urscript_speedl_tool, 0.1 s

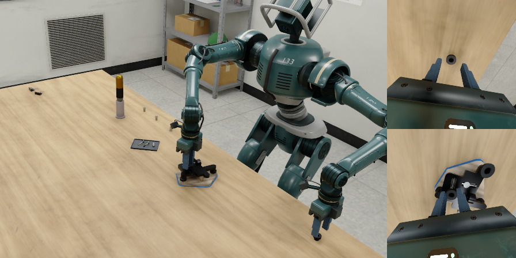R 33 880 1344, 0 100 0, 52 0 85, 25. L 462 903 1037, 0 100 0, 78 0 63, 47. Base. Camera 948, 3 48 88, 100 -6 0

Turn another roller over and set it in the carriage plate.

speedl(in_tool([0.000, 0.000, 0.000, 0.00, 0.00, 0.00]), a=5) # right
rq_move(164) # right
speedl(in_tool([0.000, 0.000, 0.000, 0.00, 0.00, 0.00]), a=5) # left
rq_move(147) # left
set_base([0.000, 0.000, 0.00])
